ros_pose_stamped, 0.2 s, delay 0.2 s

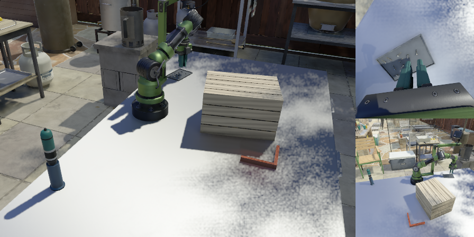R -14 494 59, 0 0 -100, 54 84 0, 14. Camera 542 -1176 745, -28 81 -51, 94 34 3
pose: {position: {x: -0.0140, y: 0.4939, z: 0.0587}, orientation: {x: 0.281, y: 0.960, z: -0.002, w: 0.000}}
gripper: {position: 0.0143}

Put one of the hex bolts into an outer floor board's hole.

pose: {position: {x: -0.0172, y: 0.5026, z: 0.0334}, orientation: {x: 0.321, y: 0.947, z: 0.000, w: -0.001}}
